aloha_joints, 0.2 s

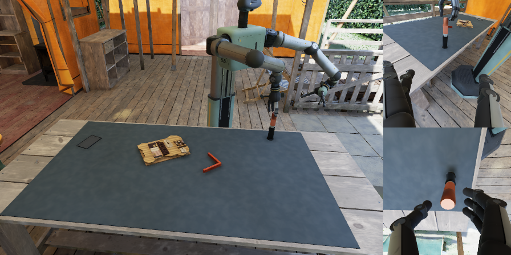R joints 91 4 -110 109 -70 -13 50, 398 50 221, 12 5 -99, -81 58 -7, 66, tips 0 -41 145, 23 39 146, 0 43 146, -23 39 146. L joints 70 63 -127 48 -63 90 66, 382 475 201, 0 -91 -42, -100 0 0, 126, tips 0 76 145, 23 -102 130, 0 -74 147, -23 -102 129. Torso joints 873. Base. Camera 1362 -1198 987, -73 45 -52, 52 85 0
[1.224, 1.103, -2.211, 0.840, -1.101, 1.572, 1.151, 1.00, 0.000, 0.076, 0.145, 0.023, -0.102, 0.130, 0.000, -0.074, 0.147, -0.023, -0.102, 0.129, 1.592, 0.061, -1.916, 1.911, -1.216, -0.229, 0.868, 0.52, 0.000, -0.041, 0.145, 0.023, 0.039, 0.146, 0.000, 0.043, 0.146, -0.023, 0.039, 0.146, 0.873, 0.000, 0.000, 0.000]

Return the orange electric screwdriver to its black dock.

[1.235, 1.106, -2.219, 0.847, -1.105, 1.570, 1.150, 1.00, 0.000, 0.076, 0.145, 0.023, -0.103, 0.128, 0.000, -0.074, 0.147, -0.023, -0.102, 0.129, 1.665, 0.065, -1.896, 1.961, -1.229, -0.165, 0.916, 0.49, 0.000, -0.041, 0.145, 0.023, 0.039, 0.146, 0.000, 0.040, 0.146, -0.023, 0.039, 0.146, 0.870, 0.000, 0.000, 0.000]
